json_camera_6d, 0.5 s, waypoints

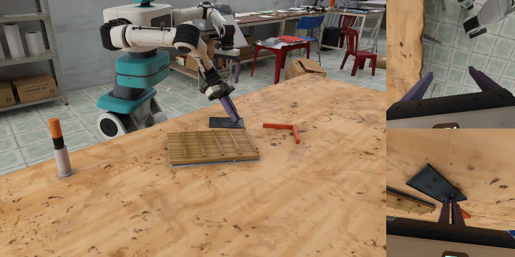R 186 -43 1314, 47 87 -15, 75 -30 59, 6. L 181 -272 1671, 1 89 46, -84 -24 49, 116. Base. Camera 580, 0 -89 -45
{"right": {"position": [0.186, -0.043, 1.314], "rotation": [-0.470, 0.389, 0.792, 0.746, -0.305, 0.592], "gripper": 0.006}, "left": {"position": [0.181, -0.272, 1.671], "rotation": [-0.548, 0.387, -0.741, -0.836, -0.245, 0.490], "gripper": 0.116}, "base": [0.000, 0.000, 0.000]}

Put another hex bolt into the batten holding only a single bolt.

{"right": {"position": [0.186, -0.052, 1.309], "rotation": [-0.470, 0.389, 0.793, 0.746, -0.305, 0.592], "gripper": 0.000}, "left": {"position": [0.181, -0.272, 1.671], "rotation": [-0.548, 0.387, -0.741, -0.836, -0.245, 0.490], "gripper": 0.116}, "base": [0.000, 0.000, 0.000]}
